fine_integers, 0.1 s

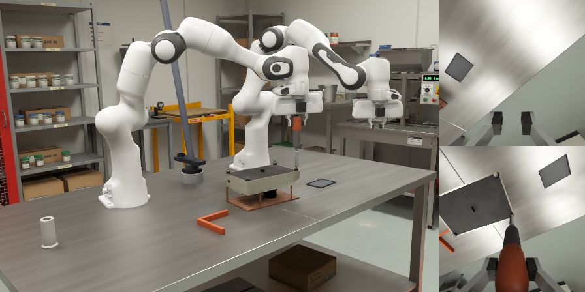R 498 131 1060, 0 0 -100, 47 88 1, 34. L 599 535 1011, 0 0 -100, 71 71 0, 24. Camera 1541 -1150 1297, -75 64 -19, 65 76 -3
49808,13135,106048,7558,30485,80,3416,59925,53543,101052,12009,29001,-37,2365

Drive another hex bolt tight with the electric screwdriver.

49930,13062,105548,7558,30485,80,21,59931,53538,101048,12008,29007,-40,2365
